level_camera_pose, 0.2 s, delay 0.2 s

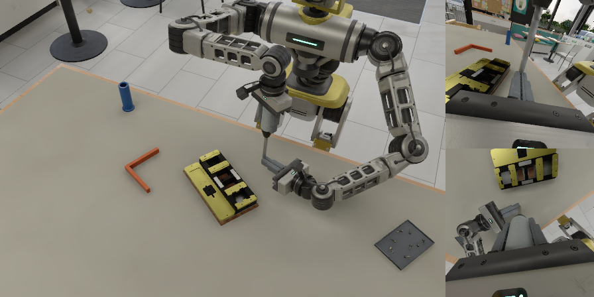R 127 777 812, 0 100 0, -55 0 83, 38. L 134 931 805, -68 13 72, 73 0 69, 1. Base. Camera 1799, 0 74 68, 100 0 0
R532694453500600500445500583038 L534733451432513572573500569001 B500500500

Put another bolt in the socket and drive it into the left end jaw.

R532695453500600500445500583028 L533733451432513572573500569015
